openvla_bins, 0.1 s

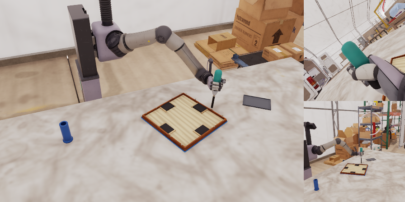R 358 -75 1270, 84 24 -48, -54 44 -72, 0, tips 30 49 89, 16 28 65, 5 26 63, -7 23 59. Base. Camera 914, 0 -79 -61

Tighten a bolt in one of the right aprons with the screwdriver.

129 129 129 128 128 128 0 128 128 128 128 128 128 128 128 128 128 128 128 128 128 128
